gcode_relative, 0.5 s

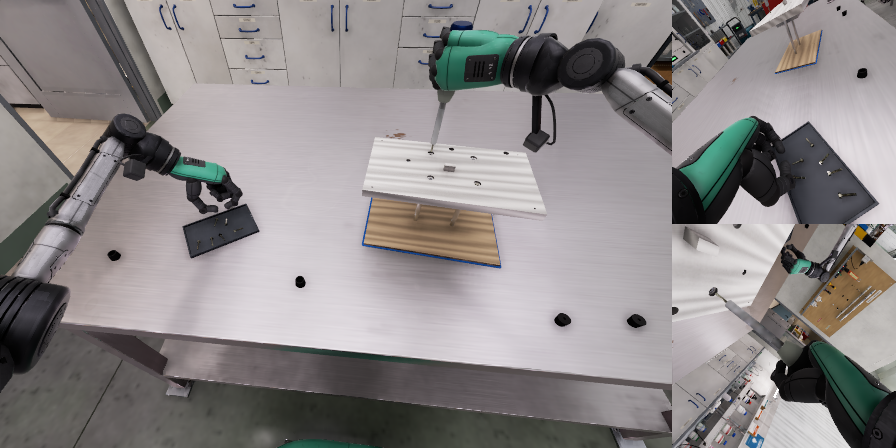R 708 -108 303, 98 17 -11, -18 97 -16, 0, tips 35 64 102, 20 38 67, 6 37 67, -9 33 63, -22 31 60. L 575 317 31, -15 -10 -98, -48 88 -2, 4, tips 17 -33 106, 18 -61 108, 7 -44 74, -10 -40 66, -21 -40 60. Base. Head 6 39. Camera 159 9 490, 65 9 -75, 11 -99 -2

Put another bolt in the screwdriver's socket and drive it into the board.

T1 G91 G1 X1.2 Y-0.7 Z-5.9
T2 G91 G1 X0.0 Y0.0 Z0.0 A0.0 B0.0 C0.0 S3.8
